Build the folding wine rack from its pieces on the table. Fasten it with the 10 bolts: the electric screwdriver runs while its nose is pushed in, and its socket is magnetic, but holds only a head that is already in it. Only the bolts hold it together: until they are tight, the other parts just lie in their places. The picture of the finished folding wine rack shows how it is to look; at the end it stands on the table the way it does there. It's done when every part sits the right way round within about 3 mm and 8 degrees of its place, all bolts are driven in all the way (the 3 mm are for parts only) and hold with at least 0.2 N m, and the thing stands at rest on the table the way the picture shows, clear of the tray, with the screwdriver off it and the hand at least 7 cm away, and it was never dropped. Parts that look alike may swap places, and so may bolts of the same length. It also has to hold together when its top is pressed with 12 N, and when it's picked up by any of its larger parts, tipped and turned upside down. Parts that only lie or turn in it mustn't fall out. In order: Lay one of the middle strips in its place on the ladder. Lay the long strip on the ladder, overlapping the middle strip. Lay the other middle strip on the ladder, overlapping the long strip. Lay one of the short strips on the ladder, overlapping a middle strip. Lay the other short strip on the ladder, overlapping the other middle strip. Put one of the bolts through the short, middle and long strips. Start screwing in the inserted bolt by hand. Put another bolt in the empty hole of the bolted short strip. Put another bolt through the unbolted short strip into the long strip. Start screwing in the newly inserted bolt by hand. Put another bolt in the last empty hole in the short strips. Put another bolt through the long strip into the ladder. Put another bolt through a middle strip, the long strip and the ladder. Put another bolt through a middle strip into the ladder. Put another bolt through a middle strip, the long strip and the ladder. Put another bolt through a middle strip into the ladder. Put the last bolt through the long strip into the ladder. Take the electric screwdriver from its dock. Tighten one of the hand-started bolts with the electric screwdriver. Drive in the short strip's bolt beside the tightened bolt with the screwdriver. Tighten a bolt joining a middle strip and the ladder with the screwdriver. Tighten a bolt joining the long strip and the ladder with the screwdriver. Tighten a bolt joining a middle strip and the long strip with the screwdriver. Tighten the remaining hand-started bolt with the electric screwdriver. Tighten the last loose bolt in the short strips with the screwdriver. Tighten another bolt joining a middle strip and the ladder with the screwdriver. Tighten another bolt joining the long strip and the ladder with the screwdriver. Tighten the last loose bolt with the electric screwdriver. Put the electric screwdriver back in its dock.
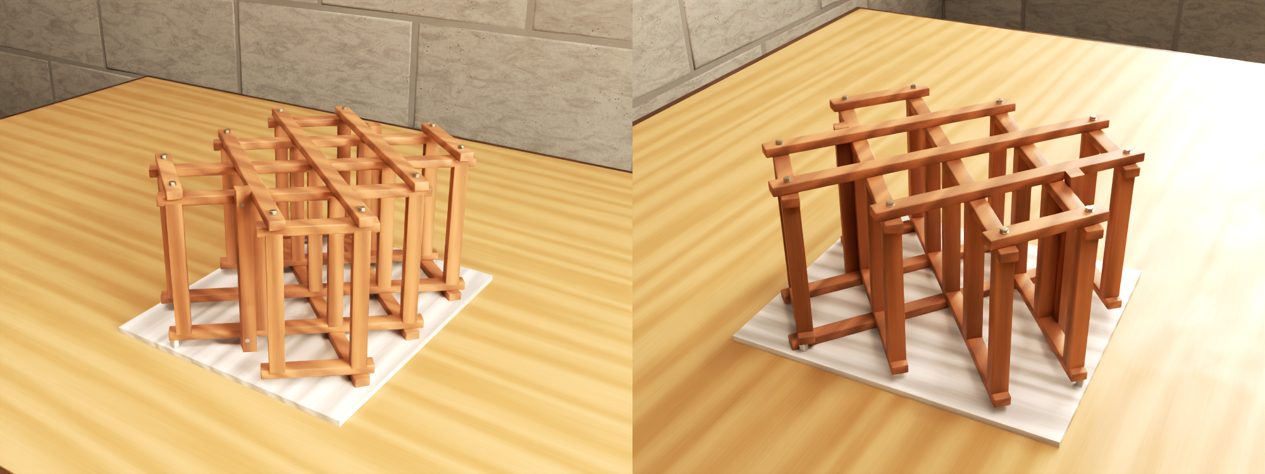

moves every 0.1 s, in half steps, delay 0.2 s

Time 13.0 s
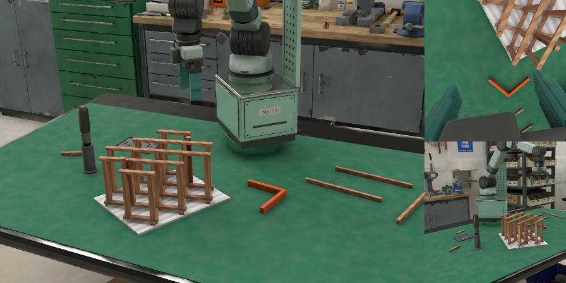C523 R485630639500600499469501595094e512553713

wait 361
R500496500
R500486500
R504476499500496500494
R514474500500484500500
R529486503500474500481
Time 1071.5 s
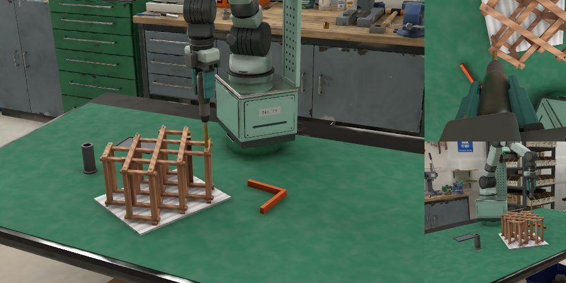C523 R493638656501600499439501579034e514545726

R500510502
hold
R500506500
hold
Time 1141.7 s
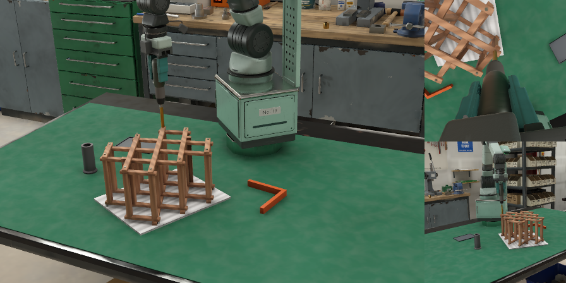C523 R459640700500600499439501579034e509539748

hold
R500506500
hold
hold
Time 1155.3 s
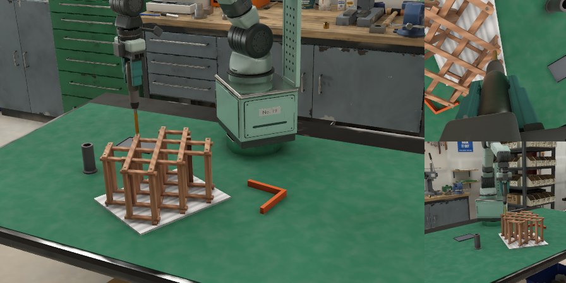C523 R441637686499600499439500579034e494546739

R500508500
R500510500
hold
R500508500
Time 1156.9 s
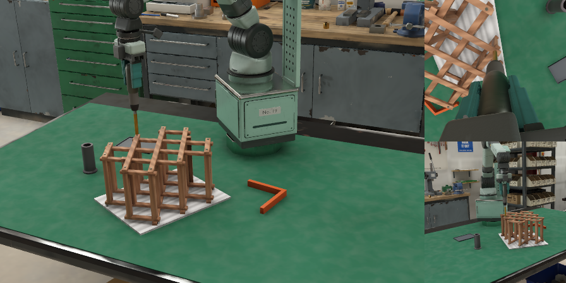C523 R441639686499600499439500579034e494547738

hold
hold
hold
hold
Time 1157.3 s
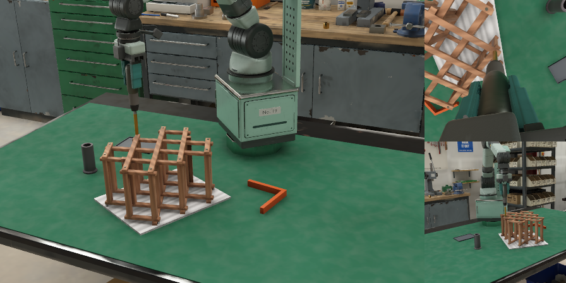C523 R441639686499600499438500579034e493547738

hold
hold
hold
hold
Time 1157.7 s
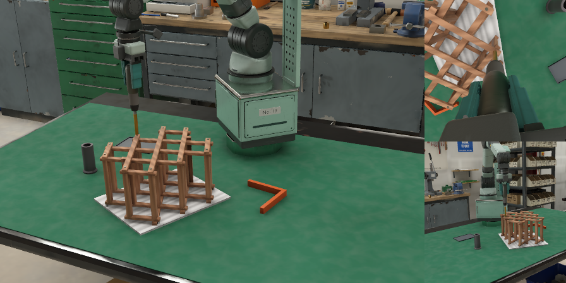C523 R441639686499600499438500579034e493547738

hold
R500508500
hold
hold
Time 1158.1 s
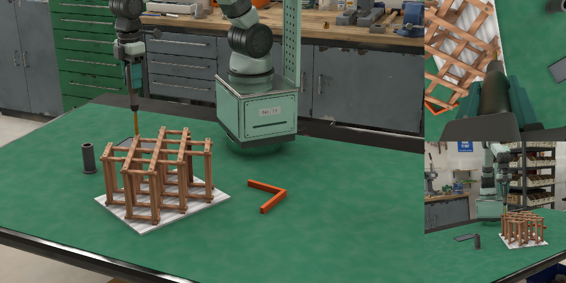C523 R441639686499600499438500579034e493547738

hold
hold
hold
hold
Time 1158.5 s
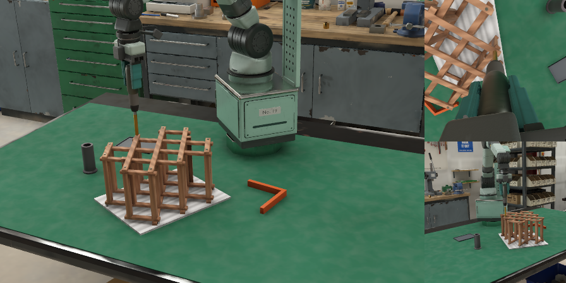C523 R441639685499600499438500579034e493547738

hold
hold
R500508502
hold
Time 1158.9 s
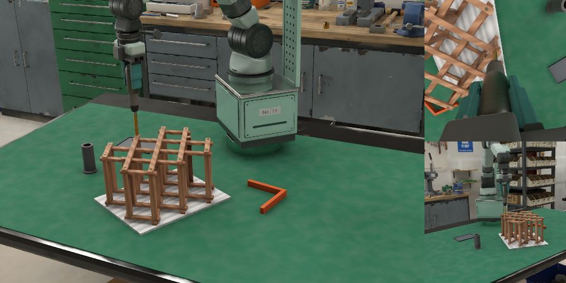C523 R441639685499600499438500579034e493547738

hold
R500506500
hold
hold
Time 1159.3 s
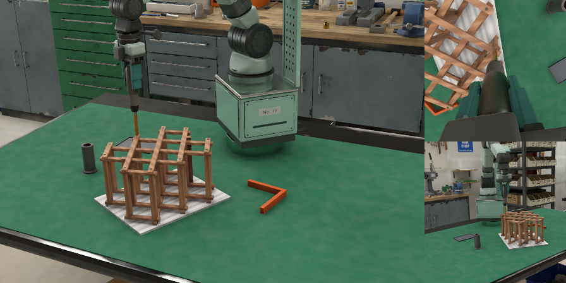C523 R441639686499600499439500579034e493547738

hold
hold
hold
R500508500
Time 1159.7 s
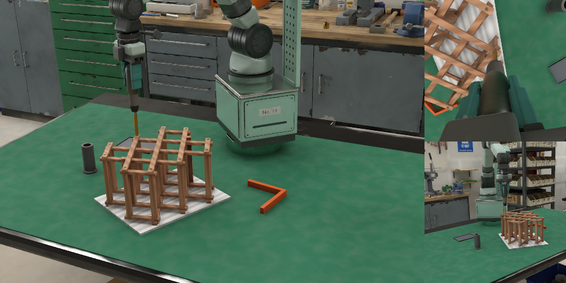C523 R441640686499600499438500579034e493547738

hold
hold
hold
hold
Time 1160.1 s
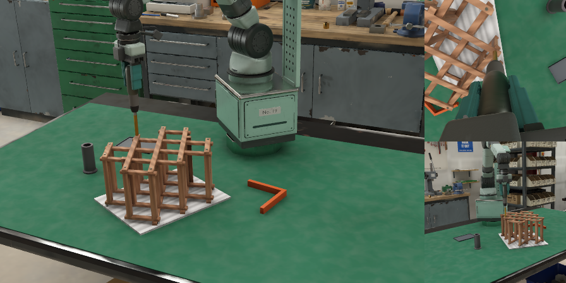C523 R441640685499600499438500579034e493547738

hold
hold
hold
R500508502
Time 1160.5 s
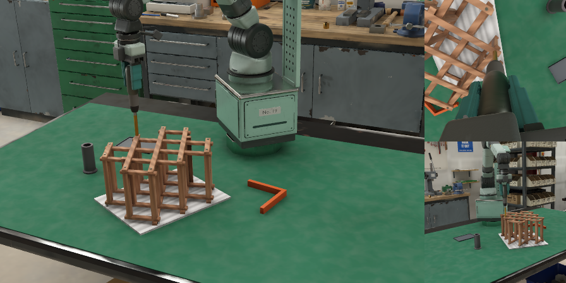C523 R441640685499600499438500579034e493547738

hold
hold
hold
hold
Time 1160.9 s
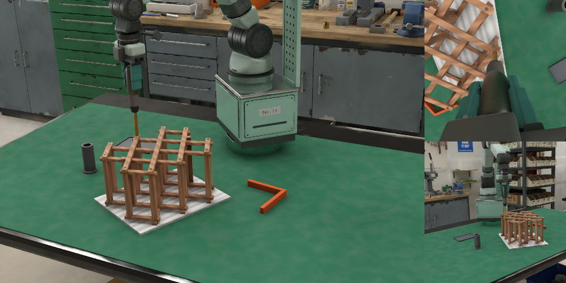C523 R441640686499600499438500579034e493547738

hold
hold
R500508500
hold
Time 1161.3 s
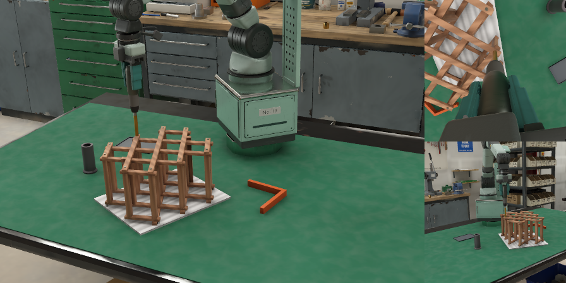C523 R441640686499600499438500579034e493547738

hold
hold
hold
hold
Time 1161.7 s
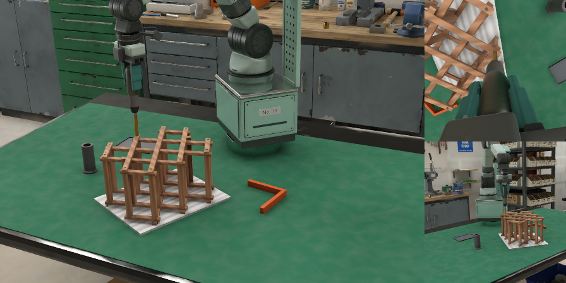C523 R441640686499600499438500579034e493547738

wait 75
R500502500
R500490502
R497478505500504500500
R486464513500514500500
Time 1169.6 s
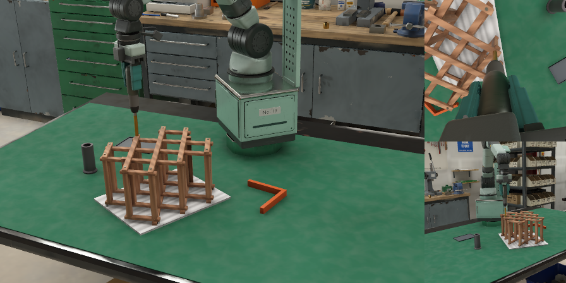C523 R441640685499600499439500579034e493547738

R466466524500526500500
R438492543500532500500
R418518555500534500500
R411530562500534500500
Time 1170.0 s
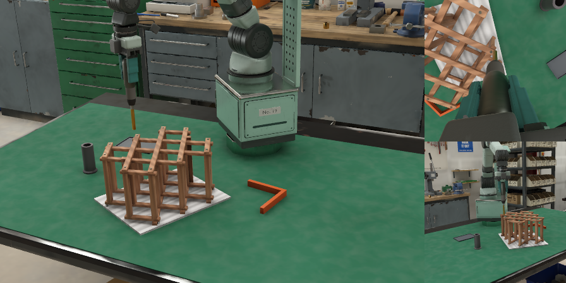C523 R436634689499600499449500586034e492547740

R411530562500536500500
R409532562500536502500
R407532563500536502500
R411532560500534500500
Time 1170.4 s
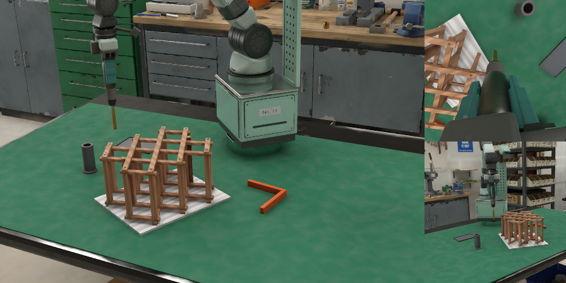C523 R417640702500600499472500596034e481553740

R418536555500532500500
R433544548500530500500
R456542528500520502500
R478536514500510502500
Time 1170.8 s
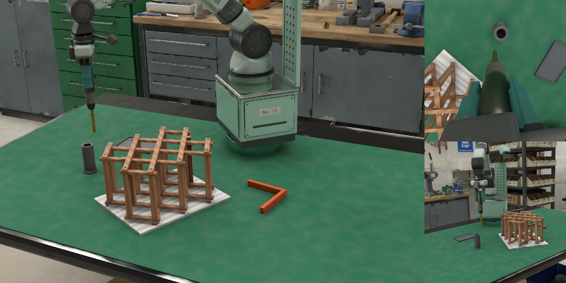C523 R399648714500600500496500600034e469562741

R494524501500504500500
R500510500
hold
hold
